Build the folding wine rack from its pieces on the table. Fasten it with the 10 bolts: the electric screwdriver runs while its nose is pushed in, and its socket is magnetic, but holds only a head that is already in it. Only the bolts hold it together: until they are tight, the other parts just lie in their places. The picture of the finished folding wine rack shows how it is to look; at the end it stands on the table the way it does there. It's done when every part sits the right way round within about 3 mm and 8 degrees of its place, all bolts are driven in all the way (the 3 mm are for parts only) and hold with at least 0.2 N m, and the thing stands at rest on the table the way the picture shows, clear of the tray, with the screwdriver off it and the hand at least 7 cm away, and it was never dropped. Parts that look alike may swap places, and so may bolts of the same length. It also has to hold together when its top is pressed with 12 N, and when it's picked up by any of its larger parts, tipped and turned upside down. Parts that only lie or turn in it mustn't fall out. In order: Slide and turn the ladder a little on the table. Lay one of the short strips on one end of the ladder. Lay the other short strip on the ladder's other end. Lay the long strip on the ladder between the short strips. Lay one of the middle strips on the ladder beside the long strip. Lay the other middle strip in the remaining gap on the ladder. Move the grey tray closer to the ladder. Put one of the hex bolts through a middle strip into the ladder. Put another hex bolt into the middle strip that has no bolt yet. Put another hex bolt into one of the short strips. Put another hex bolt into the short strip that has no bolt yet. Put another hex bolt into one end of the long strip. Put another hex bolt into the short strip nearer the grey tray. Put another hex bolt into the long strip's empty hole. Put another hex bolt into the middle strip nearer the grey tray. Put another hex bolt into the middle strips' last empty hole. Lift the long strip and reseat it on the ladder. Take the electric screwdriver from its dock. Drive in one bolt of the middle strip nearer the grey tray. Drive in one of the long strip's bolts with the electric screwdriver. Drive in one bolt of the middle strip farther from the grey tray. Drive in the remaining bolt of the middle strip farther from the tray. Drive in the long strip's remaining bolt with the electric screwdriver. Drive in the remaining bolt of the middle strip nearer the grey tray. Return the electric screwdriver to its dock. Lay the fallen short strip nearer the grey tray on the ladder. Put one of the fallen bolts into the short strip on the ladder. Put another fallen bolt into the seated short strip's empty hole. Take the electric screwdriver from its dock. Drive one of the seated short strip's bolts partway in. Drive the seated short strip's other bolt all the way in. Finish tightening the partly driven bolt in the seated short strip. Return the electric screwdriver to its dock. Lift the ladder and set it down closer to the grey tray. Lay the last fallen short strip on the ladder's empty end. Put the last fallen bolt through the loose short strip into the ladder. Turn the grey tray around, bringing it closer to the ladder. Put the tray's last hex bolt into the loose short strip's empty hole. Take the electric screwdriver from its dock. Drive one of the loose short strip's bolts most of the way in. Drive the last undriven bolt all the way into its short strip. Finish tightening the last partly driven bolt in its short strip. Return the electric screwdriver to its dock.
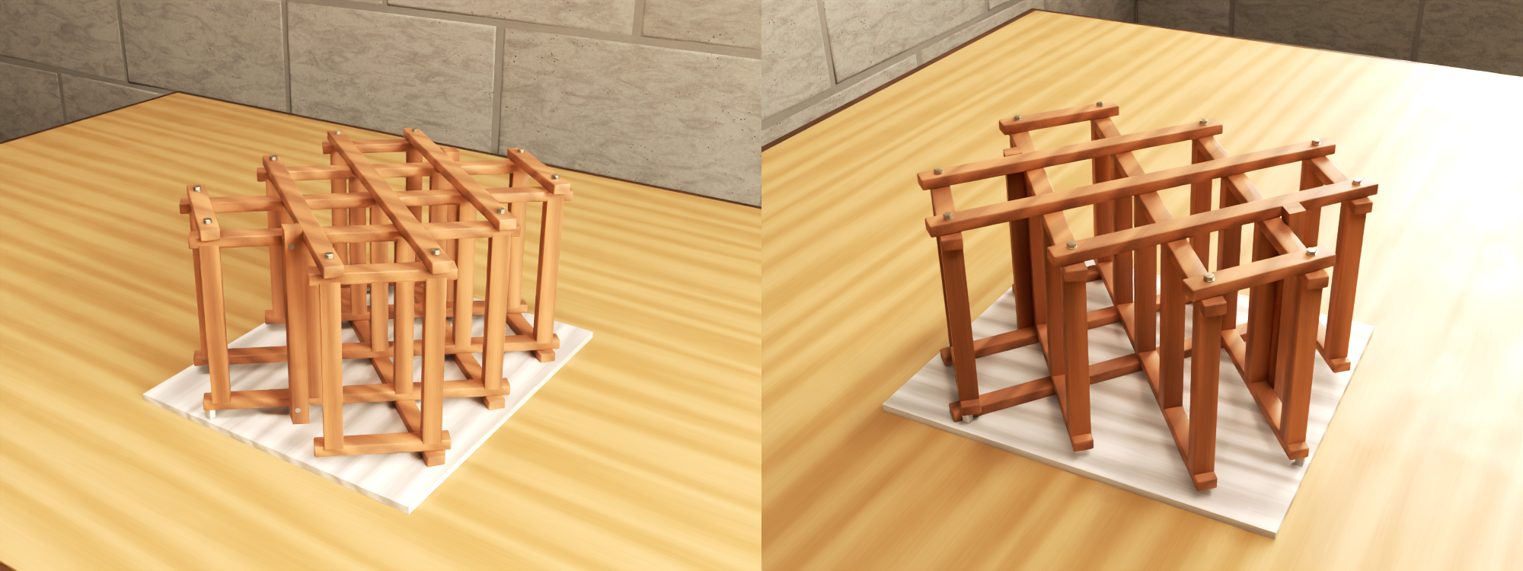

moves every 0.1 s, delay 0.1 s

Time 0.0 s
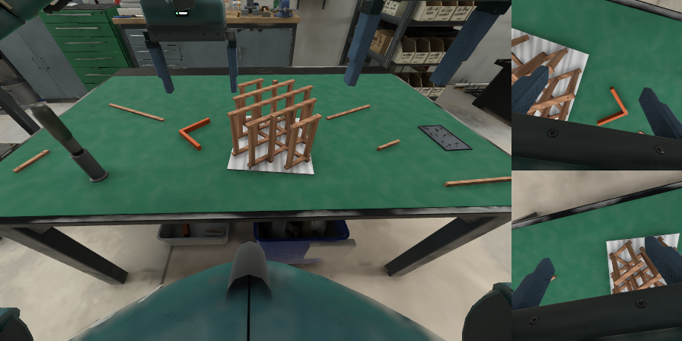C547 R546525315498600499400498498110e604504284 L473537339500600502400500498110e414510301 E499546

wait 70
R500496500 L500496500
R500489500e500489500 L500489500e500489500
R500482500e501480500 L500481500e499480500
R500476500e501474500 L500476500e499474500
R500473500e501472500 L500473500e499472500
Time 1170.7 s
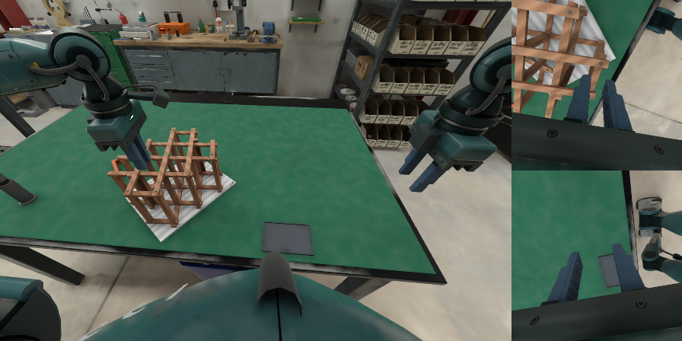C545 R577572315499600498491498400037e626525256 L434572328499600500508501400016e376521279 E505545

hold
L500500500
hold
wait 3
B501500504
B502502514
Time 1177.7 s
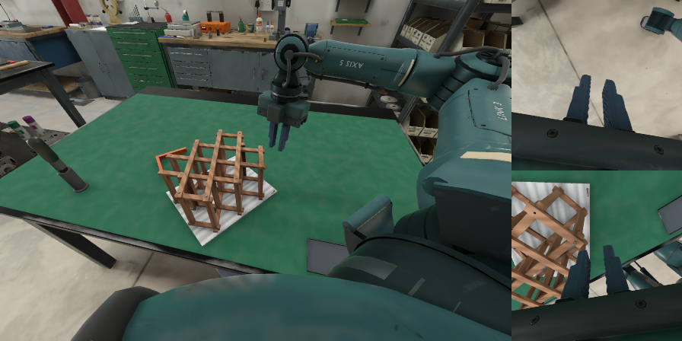C545 R511578349494599489585500448017e586529327 L386572269499600500567500426016e370521195 E467545

R506511509498473508500
R506512509498473509500
R506512509499473509500
R505511509500473509500
R506511509500473510500
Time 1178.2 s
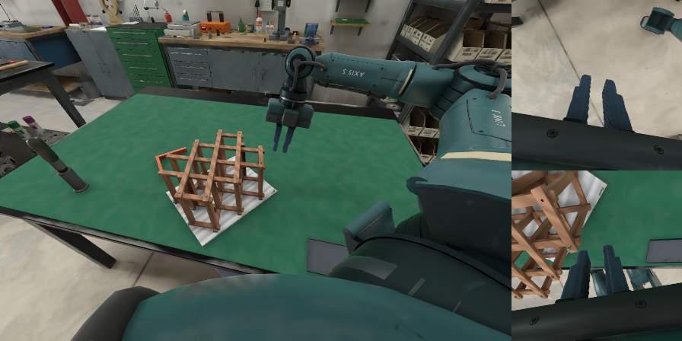C545 R515584354486597481599513494017e589533326 L386572269499600500567500426016e370521195 E467545

R506511509500473511500e502502499
R505511509500474511500
R505511509501474512500
R505512509502474512500
R506511509502474513500
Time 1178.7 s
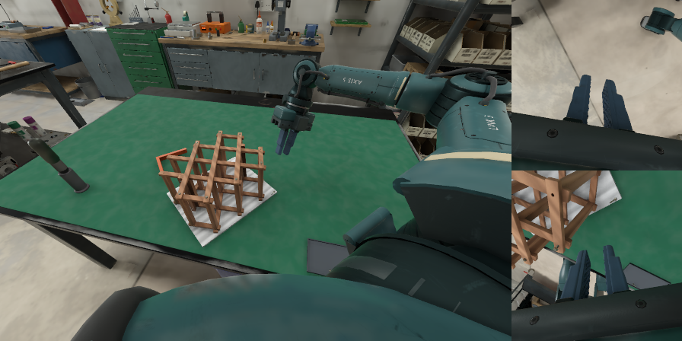C545 R518590357478594473588531536017e589536326 L386573269499600499567500426016e370521195 E467545

R505511509502474513500
R505511509503475514500
R505512508504476514500
R505513506504476514500
R504514505504476515500
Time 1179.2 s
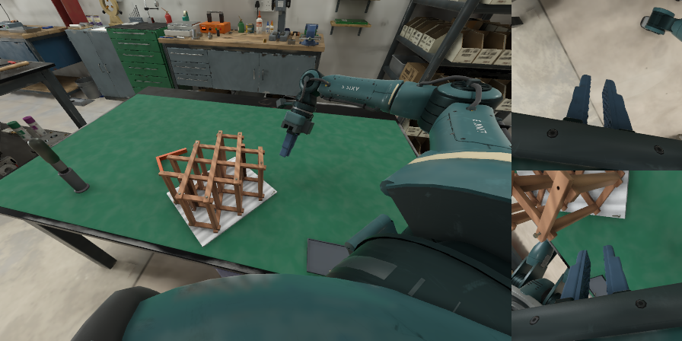C545 R521596362469589466553546571017e588540327 L386573269499600499567500426016e370521195 E467545

R502514504504476516500
R501515503505476516500
R501516502505477516500
R501516502505478517500
R501515502506478517500e493507504
